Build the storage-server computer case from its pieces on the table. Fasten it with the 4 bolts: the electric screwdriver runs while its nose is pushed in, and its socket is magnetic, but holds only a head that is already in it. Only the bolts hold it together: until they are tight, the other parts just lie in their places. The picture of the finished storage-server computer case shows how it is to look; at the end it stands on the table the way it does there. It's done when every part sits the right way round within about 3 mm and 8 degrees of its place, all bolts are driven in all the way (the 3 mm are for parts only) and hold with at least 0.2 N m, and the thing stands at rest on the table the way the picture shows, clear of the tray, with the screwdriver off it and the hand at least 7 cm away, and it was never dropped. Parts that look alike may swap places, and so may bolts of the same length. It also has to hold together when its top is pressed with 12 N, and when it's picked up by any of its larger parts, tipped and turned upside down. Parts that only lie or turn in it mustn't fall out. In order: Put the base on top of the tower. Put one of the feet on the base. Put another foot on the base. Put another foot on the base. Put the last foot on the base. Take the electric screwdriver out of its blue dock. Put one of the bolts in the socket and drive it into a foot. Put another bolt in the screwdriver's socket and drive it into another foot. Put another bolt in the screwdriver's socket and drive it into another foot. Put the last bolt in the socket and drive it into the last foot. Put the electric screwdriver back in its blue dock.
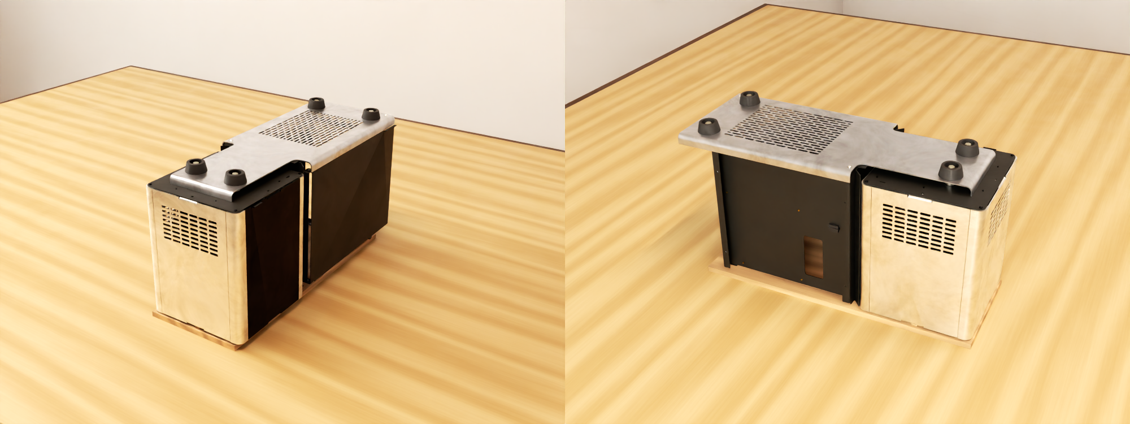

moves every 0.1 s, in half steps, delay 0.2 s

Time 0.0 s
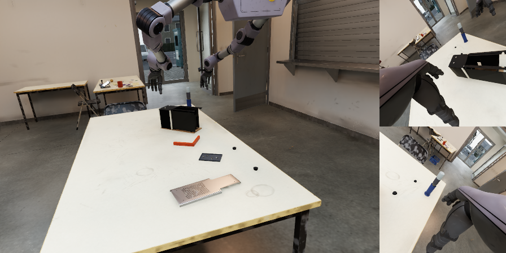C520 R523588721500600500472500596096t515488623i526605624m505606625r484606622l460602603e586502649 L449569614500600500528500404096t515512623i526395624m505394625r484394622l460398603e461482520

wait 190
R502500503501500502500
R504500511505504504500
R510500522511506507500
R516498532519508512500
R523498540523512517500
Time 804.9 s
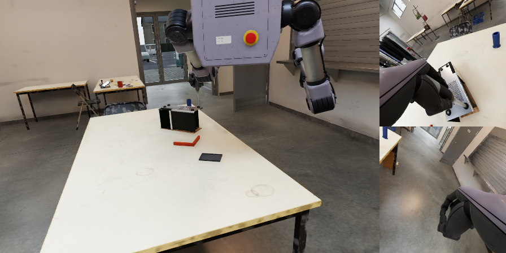C520 R652574579500600501524499597000t516541608i521551608m505544569r489541561l473538555e628569489 L506572657498600500591502458025t515482624i521443627m505442625r488457556l472460550e517543567

L500502500
L503502501
L503500501
L503498501
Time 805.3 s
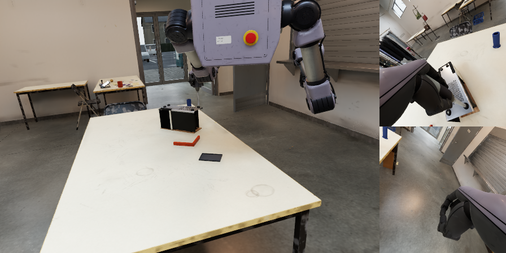C520 R652574579500600501524499597000t516541608i521551608m505544569r489541561l473538555e628569489 L506572657498600500591502458025t515482624i521443627m505442625r488457556l472460550e517543567

L501500502
L499500503
L498500504
L497500502
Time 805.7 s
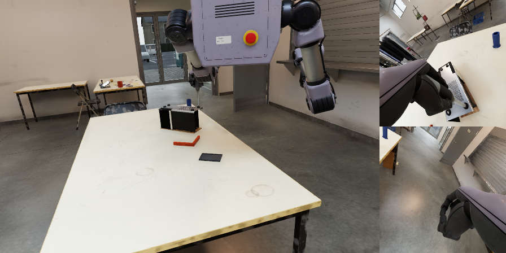C520 R652574579500600501524499597000t516541608i521551608m505544569r489541561l473538555e628569489 L506572657498600500591502458025t514482624i521443627m505442625r488457556l472460550e517542567

L497498499
L497496499
L497498499
L499500498
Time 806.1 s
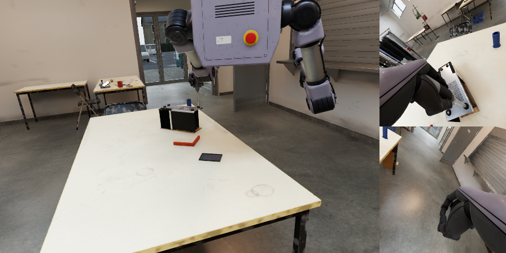C520 R652574579500600501524499597000t516541608i521551608m505544569r489541561l473538555e628569489 L506572657498600500591501458025t514482624i521443626m505442625r488457556l472460550e517542568

L501500497
hold
L502498499
L503498501
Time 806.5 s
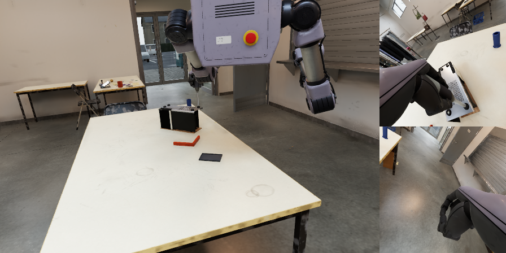C520 R652574579500600501524499597000t516541608i521551608m505544569r489541561l473538555e628569489 L506573656498600500591502458025t514482624i521443627m505442625r488457556l472460550e517543567

L504500502
L504500502
L502500503
L499500503
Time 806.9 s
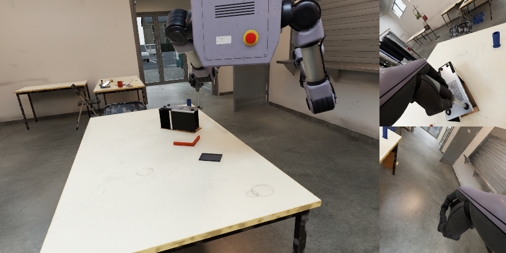C520 R652574579501600501524499597000t516541608i521551608m505544569r489541561l473538555e628569489 L506573657498600500591502458025t514482624i521443627m505442625r488457556l472460550e517543567

hold
L497498502
L497500502
hold
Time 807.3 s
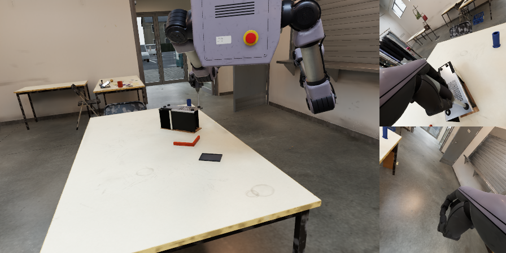C520 R652574579500600501524499597000t516541608i521551608m505544569r489541561l473538555e628569489 L506573657498600500591502458025t514482624i521443627m505442625r488457556l472460550e517543567

L497502499
hold
L499500498
L502498499
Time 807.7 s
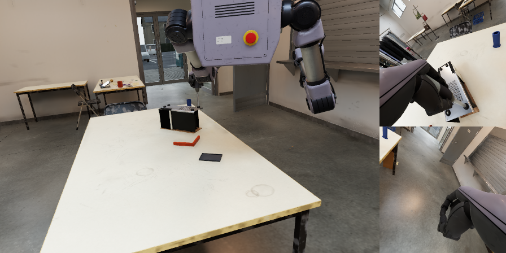C520 R652574579500600501524499597000t516541608i521551608m505544569r489541561l473538555e628569489 L506574657498600500591502458025t514482624i521443627m505442625r488457556l472460550e517543567

hold
L502500499
hold
L501500502
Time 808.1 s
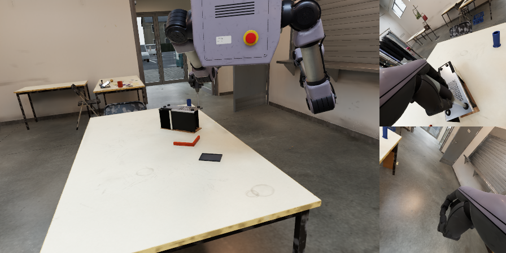C520 R652574579500600501524499597000t516541608i521551608m505544569r489541561l473538555e628569489 L506574657498600500591502458025t514482624i521443627m505442625r488457556l472460550e517543567

hold
hold
hold
hold
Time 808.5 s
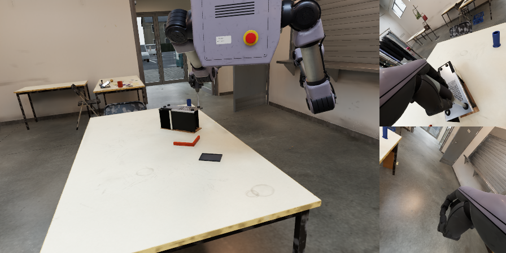C520 R652574579500600501524499597000t516541608i521551608m505544569r489541561l473538555e628569489 L506574657498600500591502458025t514482624i521443627m505442625r488457556l472460550e517543567

hold
hold
hold
hold
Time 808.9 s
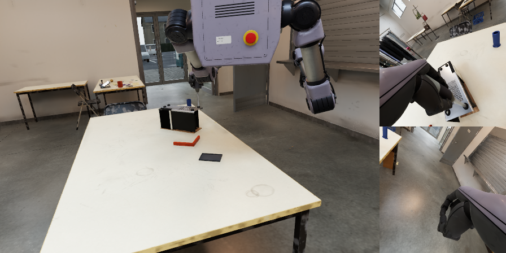C520 R652574579500600501524499597000t516541608i521551608m505544569r489541561l473538555e628569489 L506574657498600500591502458025t514482624i521443627m505442625r488457556l472460550e517543567

hold
hold
hold
hold
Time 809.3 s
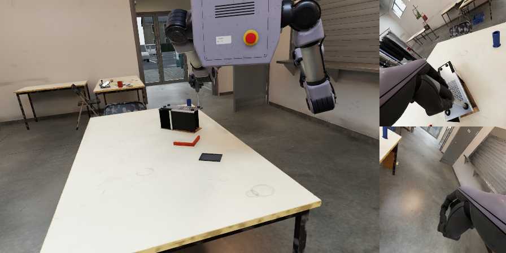C520 R652574579500600501524499597000t516541608i521551608m505544569r489541561l473538555e628569489 L506574657498600500591502458025t514482624i521443627m505442625r488457556l472460550e517543567

hold
hold
hold
hold
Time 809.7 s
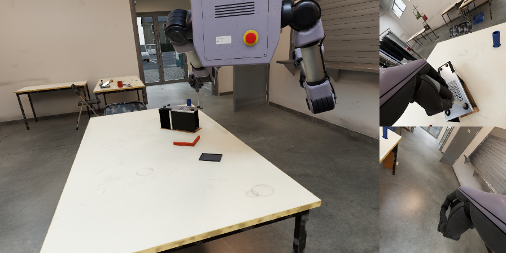C520 R652574579500600501524499597000t516541608i521551608m505544569r489541561l473538555e628569489 L506574657498600500591502458025t514482624i521443627m505442625r488457556l472460550e517543567

hold
hold
hold
hold
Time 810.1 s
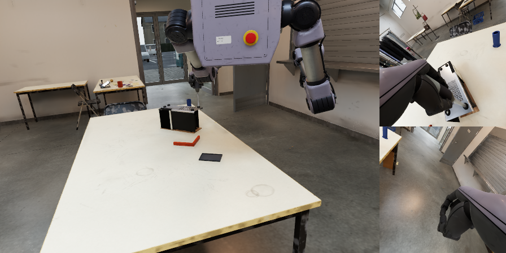C520 R652574579500600501524499597000t516541608i521551608m505544569r489541561l473538555e628569489 L506574657498600500591502458025t514482624i521443627m505442625r488457556l472460550e517543567

hold
hold
hold
hold
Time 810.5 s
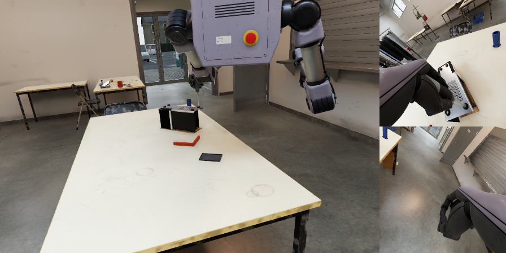C520 R652574579500600501524499597000t516541608i521551608m505544569r489541561l473538555e628569489 L506574657498600500591502458025t514482624i521443627m505442625r488457556l472460550e517543567

hold
hold
hold
hold
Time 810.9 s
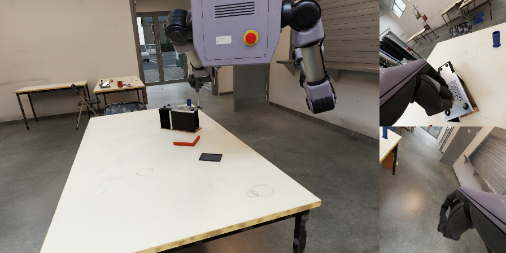C520 R652574579500600501524499597000t516541608i521551608m505544569r489541561l473538555e628569489 L506574657498600500591502458025t514482624i521443627m505442625r488457556l472460550e517543567

hold
hold
hold
hold
